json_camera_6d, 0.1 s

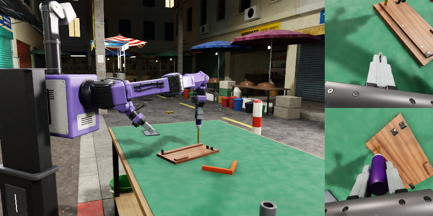R 203 49 1392, -4 99 15, 13 15 -98, 31. L -61 131 1430, 74 67 4, -8 15 -99, 2. Base. Camera 1203, 0 -99 -15
{"right": {"position": [0.203, 0.049, 1.392], "rotation": [0.991, 0.018, 0.131, 0.127, 0.150, -0.981], "gripper": 0.031}, "left": {"position": [-0.061, 0.131, 1.430], "rotation": [0.668, -0.726, -0.168, -0.082, 0.152, -0.985], "gripper": 0.002}, "base": [0.000, 0.000, 0.000]}

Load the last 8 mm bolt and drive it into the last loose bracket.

{"right": {"position": [0.202, 0.055, 1.392], "rotation": [0.991, 0.026, 0.132, 0.127, 0.151, -0.980], "gripper": 0.022}, "left": {"position": [-0.060, 0.132, 1.430], "rotation": [0.668, -0.725, -0.167, -0.083, 0.150, -0.985], "gripper": 0.000}, "base": [0.000, 0.000, 0.001]}
